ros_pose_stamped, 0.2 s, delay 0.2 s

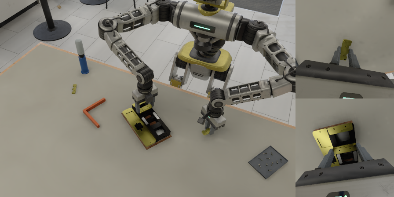R 415 -138 825, -1 -1 -100, -85 52 0, 69. L 390 180 806, 0 1 -100, -59 -81 -1, 24. Base. Camera 1163 249 1799, -61 -30 -74, -45 89 0
right_pose: {position: {x: 0.4150, y: -0.1381, z: 0.8247}, orientation: {x: 0.488, y: -0.873, z: 0.001, w: 0.004}}
right_gripper: {position: 0.0695}
left_pose: {position: {x: 0.3896, y: 0.1799, z: 0.8058}, orientation: {x: -0.951, y: 0.310, z: 0.001, w: 0.005}}
left_gripper: {position: 0.0237}
base: {forward: 0.0000, left: 0.0000, turn_left: 0.000}

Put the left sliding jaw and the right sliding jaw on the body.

right_pose: {position: {x: 0.4152, y: -0.1379, z: 0.8231}, orientation: {x: 0.485, y: -0.874, z: 0.001, w: 0.003}}
right_gripper: {position: 0.0594}
left_pose: {position: {x: 0.3895, y: 0.1799, z: 0.8061}, orientation: {x: -0.951, y: 0.310, z: 0.001, w: 0.005}}
left_gripper: {position: 0.0002}
